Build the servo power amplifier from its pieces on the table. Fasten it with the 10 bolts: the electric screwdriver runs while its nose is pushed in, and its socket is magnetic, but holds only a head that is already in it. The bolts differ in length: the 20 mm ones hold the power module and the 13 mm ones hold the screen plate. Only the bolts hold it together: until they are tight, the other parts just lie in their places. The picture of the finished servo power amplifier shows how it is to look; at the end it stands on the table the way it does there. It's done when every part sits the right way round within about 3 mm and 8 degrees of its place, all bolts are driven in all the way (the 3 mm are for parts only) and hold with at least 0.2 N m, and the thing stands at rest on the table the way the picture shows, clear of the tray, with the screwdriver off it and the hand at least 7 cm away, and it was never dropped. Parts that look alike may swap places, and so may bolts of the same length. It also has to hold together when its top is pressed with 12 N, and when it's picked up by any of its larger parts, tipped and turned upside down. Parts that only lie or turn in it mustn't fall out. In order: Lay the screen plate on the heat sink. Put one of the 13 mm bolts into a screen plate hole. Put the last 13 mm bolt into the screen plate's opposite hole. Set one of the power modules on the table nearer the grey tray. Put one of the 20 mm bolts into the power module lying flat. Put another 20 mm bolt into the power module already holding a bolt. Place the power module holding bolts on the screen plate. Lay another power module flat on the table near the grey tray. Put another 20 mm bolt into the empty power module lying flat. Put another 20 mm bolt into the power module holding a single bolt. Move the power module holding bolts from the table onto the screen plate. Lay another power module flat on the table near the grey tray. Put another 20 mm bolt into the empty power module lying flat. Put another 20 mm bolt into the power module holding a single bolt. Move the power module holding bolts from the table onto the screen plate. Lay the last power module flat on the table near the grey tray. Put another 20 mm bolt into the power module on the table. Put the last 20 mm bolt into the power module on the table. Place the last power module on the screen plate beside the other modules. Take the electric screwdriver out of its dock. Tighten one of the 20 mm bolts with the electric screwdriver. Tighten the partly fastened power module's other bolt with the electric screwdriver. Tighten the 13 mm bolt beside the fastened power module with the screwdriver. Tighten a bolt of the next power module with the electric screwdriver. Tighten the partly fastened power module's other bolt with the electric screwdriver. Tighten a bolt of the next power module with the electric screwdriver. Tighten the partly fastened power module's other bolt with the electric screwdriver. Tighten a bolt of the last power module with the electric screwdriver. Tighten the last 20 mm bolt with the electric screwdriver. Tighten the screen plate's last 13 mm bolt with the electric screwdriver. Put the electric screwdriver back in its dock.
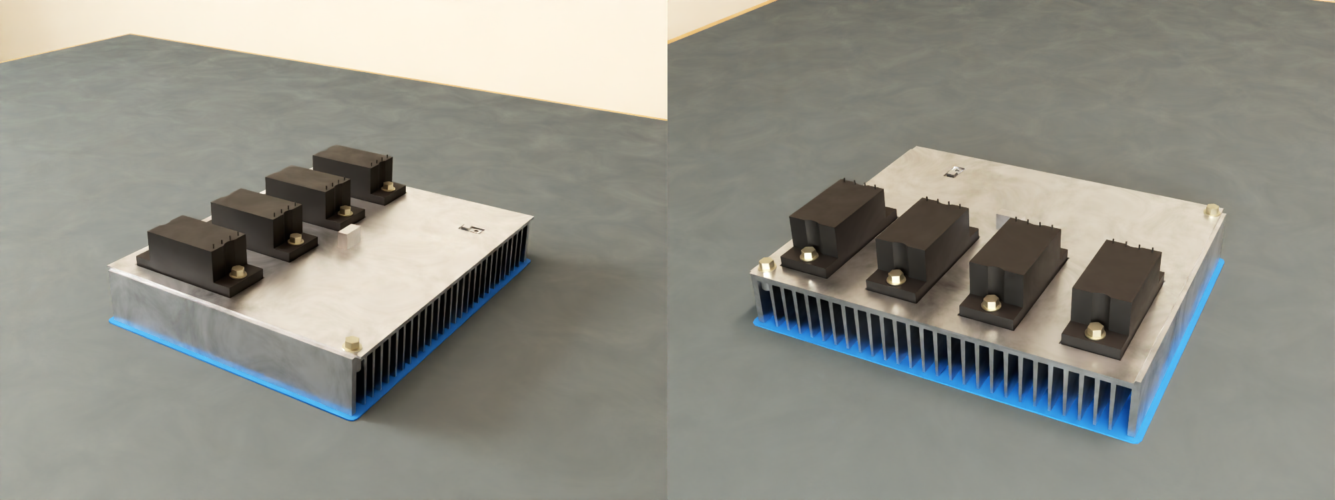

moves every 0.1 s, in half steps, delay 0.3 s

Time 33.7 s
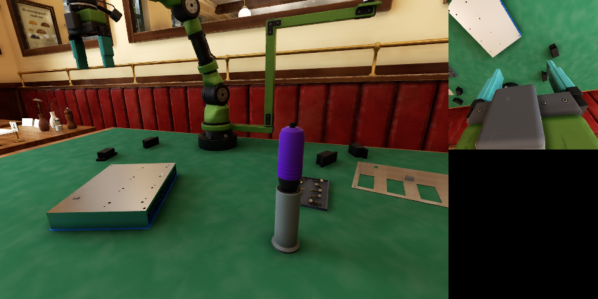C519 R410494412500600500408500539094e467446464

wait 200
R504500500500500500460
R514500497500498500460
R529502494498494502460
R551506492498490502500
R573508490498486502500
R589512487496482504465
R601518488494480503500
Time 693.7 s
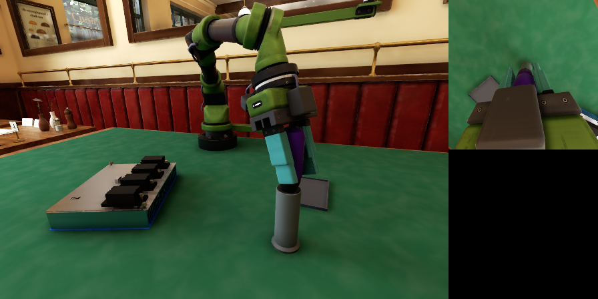C519 R526540328522593471420500440041e484479416

R500450500
R500452500
R500452498
R498452498
R500454500
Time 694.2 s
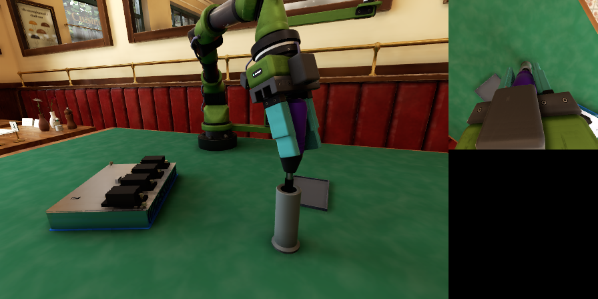C519 R526528327522593470420500440041e486477417

R500454500
R496456502
R481458507500504500500
R462462517500508500500
R440468525500510500500e443452533
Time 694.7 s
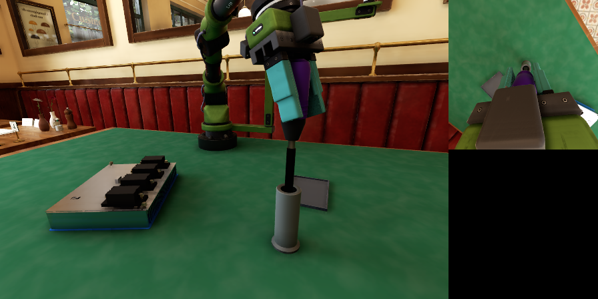C519 R526515327522593470420500440041e491478417

R417476529500512500500
R403482534500514500500
R396486540500516500500
R396492542500518500500
R398496544502520500500
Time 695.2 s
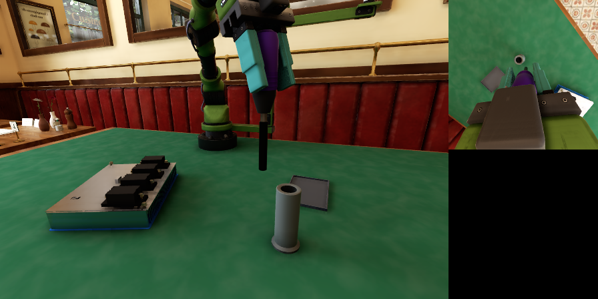C519 R513507332520593468416499446041e481469424

R400496544502518500500
R400496544500518500500
R402498546500520500500
R402502548502522500500
R400506550502522500500
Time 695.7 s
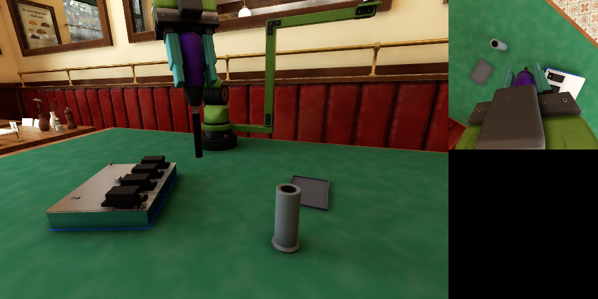C519 R485505343514593465408500461041e468457440

R400508550500520500500e482486547
R401510552500520500500
R404510550502522500500
R402514548502524500500
R402516548500522500500
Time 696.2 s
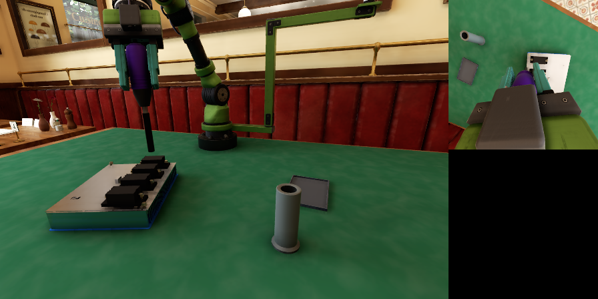C519 R458506356508593463402500479041e462451455

R404520546500522500500
R412524543500522500500
R425528536500518500500
R446530526500512500500
R464528517502508502500
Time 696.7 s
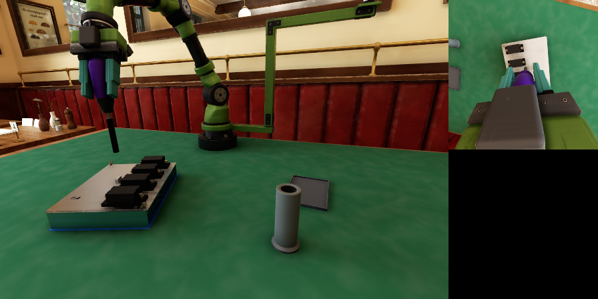C519 R431511369500593462400500500041e459449463

R483518509
R496508504500502500500
hold
hold
hold
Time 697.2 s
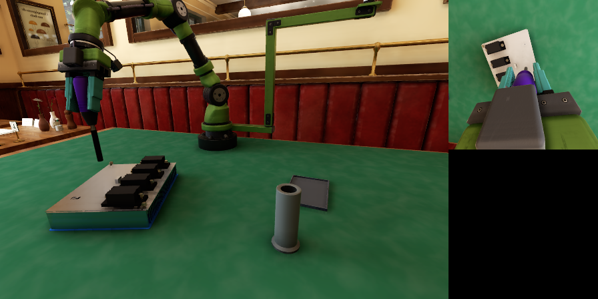C519 R418518376496593463401500511041e456450465

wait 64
R500498498
R505498492
R511500483
R521502468
R528502452
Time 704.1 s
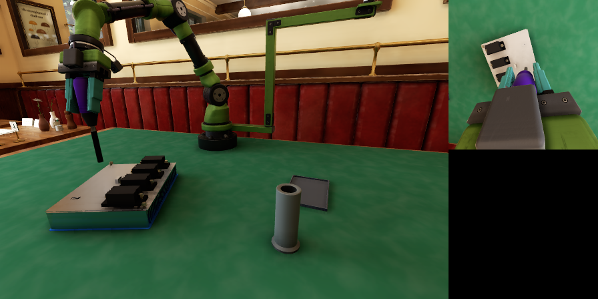C519 R418519376496593463401500512041e456450465

R535502443
R537500441
R539500439
R537500439e495522457
R535500445
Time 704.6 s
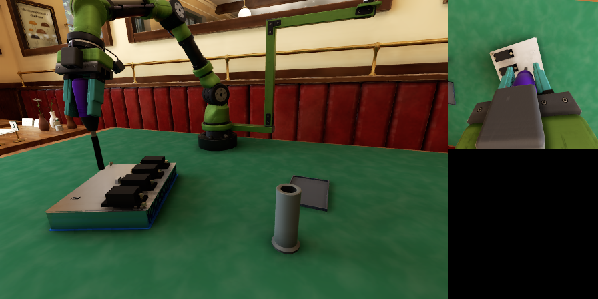C519 R425519364496593463401500512041e455453458

R530502452
R521510466
R512516481
R504518494
R502516500
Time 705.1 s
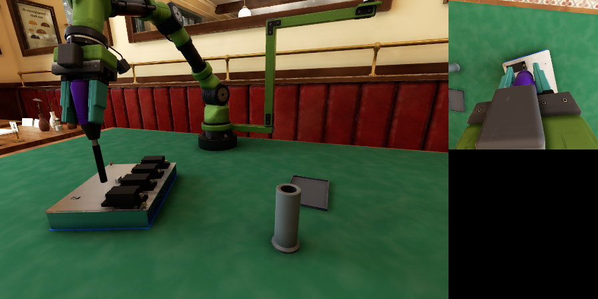C519 R434520349496593463401500512041e455458446

R500510502
R500506502
hold
hold
hold
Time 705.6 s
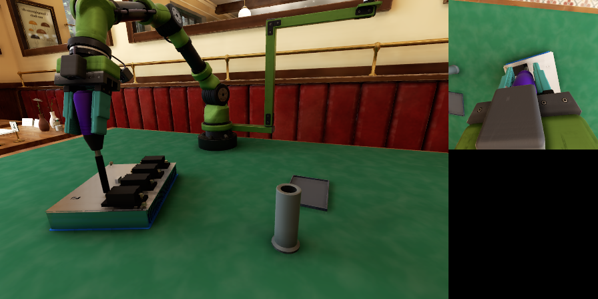C519 R435525348496593463401500512041e455460444

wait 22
R500500500
R500502502
R500502502
R500502502
R500504502
R500506502
R500504500
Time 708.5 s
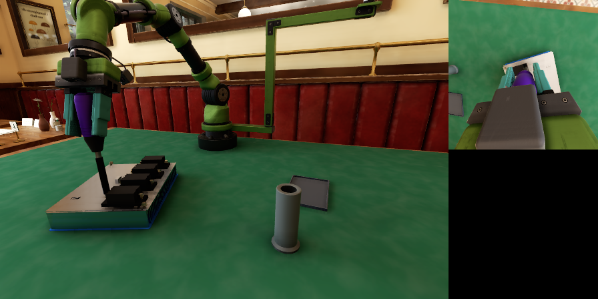C519 R435526348496593462401500512041e455460444

R500506500
R500508500
R500510502
hold
R500508502
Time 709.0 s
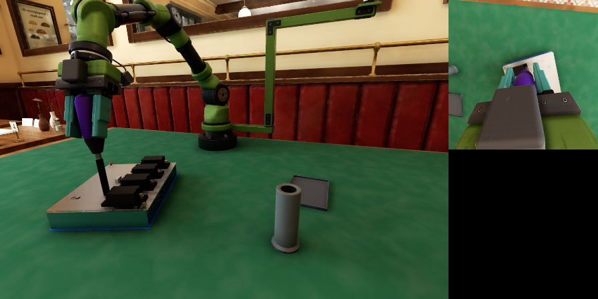C519 R435526348496592462401500512041e454460444

hold
R498504500502500502500
hold
hold
hold
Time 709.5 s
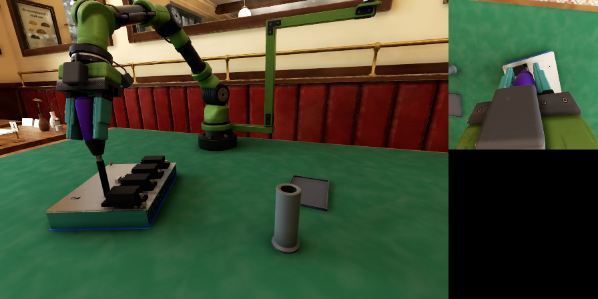C519 R435527348496592462401500512041e454460444

hold
hold
hold
hold
hold
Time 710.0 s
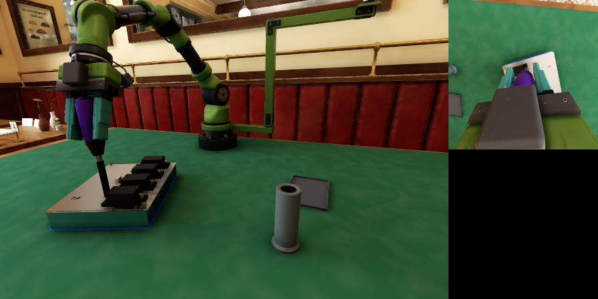C519 R435527348496593462401500512041e454460444

R498506502
R498508502
R498510502
R498510500
R498512500
R498512500
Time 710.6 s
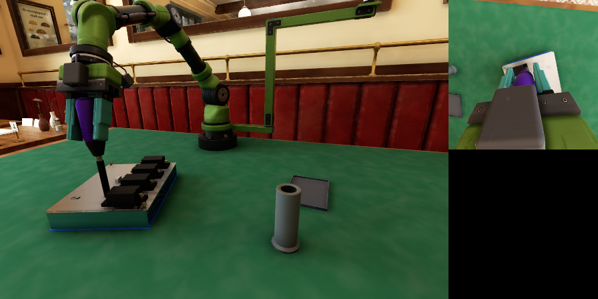C519 R435528348496593462401500512041e454460444

hold
R498510502
R498512502
hold
hold
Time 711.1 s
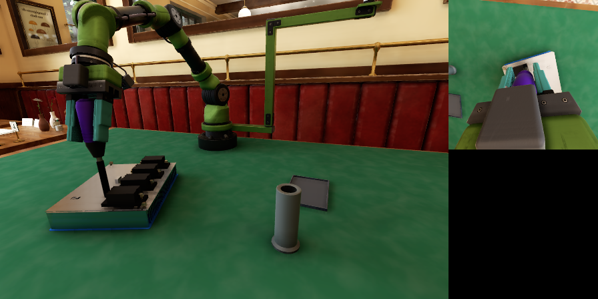C519 R435528348496593463401500512041e454460444

hold
hold
hold
R500512502
hold
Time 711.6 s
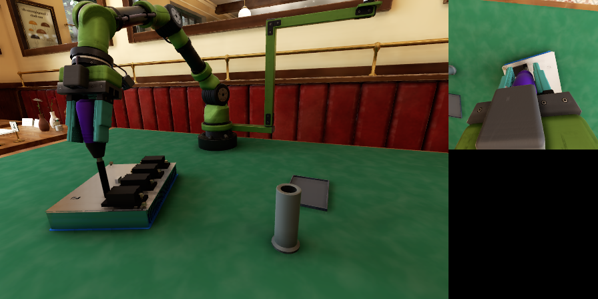C519 R435529348496593462401500512041e454460444

hold
hold
R498512500
hold
hold
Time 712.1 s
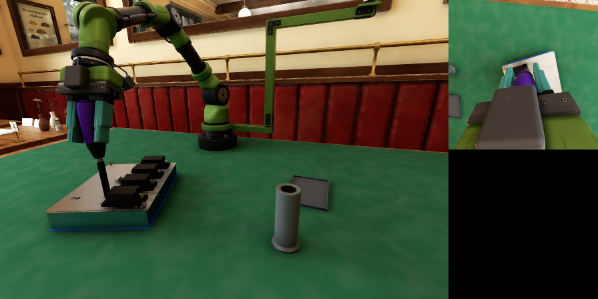C519 R436529348495593462401500512041e454460444

hold
hold
R498512502
hold
R498512500
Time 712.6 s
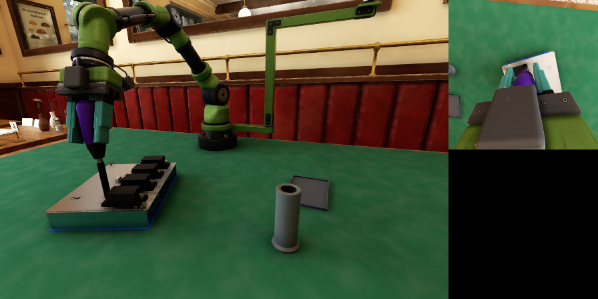C519 R435529348495593463401500512041e454460444

hold
hold
R498512502
hold
hold
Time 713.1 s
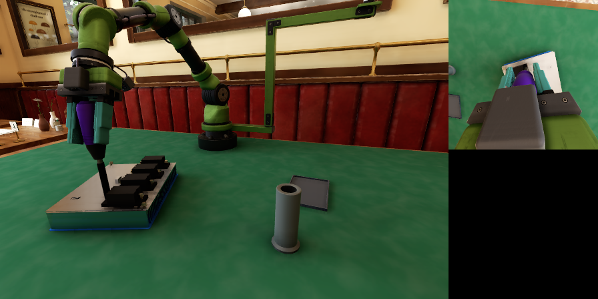C519 R435529348495593463401500512041e454460444

hold
R498512502
hold
hold
hold
